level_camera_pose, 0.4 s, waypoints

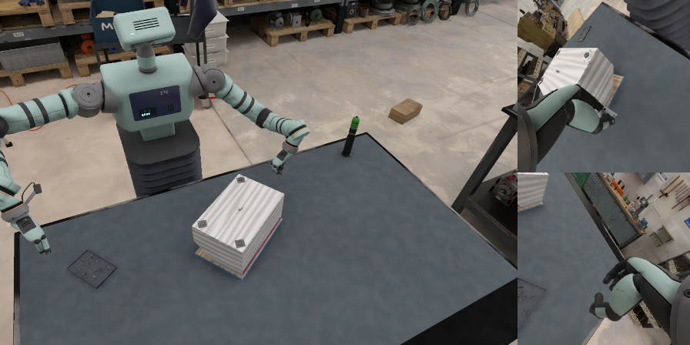R -566 879 581, 0 100 0, 71 0 -70, 12, tips 14 23 91, 14 57 91, 6 37 62. L 138 1003 1064, 14 98 12, 75 -18 64, 0, tips 15 -35 103, 14 -46 104, 6 -38 53. Base. Camera 1151, 4 69 72, 100 -5 0
R359720395500600500571500430012t500500500i500500500m500500500 L534751516514598512575482564000t500500500i500500500m500500500 B500500500

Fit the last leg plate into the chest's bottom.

Rt500501500 L526736490514599505593485534000t501490496i502509496
